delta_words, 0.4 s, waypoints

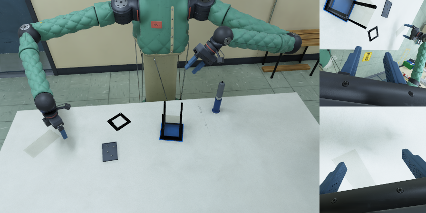R -531 1009 811, 1 100 1, 70 0 -71, 109. L 147 735 965, -65 74 -18, -72 -67 -19, 44. Base. Camera 1114, 0 72 70, 100 1 0

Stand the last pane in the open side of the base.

R left 125 down 35 near 6 ccw 11 close 2 L right 0 tipaway 0 B500500500
